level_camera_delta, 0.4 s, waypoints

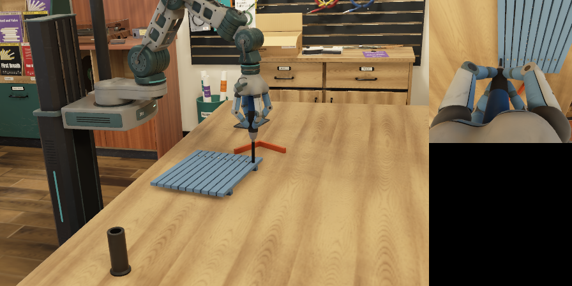R 97 476 1580, 0 100 -2, -32 2 95, 24, tips 0 -22 155, 20 0 155, 0 21 155, -21 0 155. Base. Camera 1400, -2 32 95, 100 5 0

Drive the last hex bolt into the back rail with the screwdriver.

R500504510493500501486t499519490i473501483m495468480r534501477 B500500500
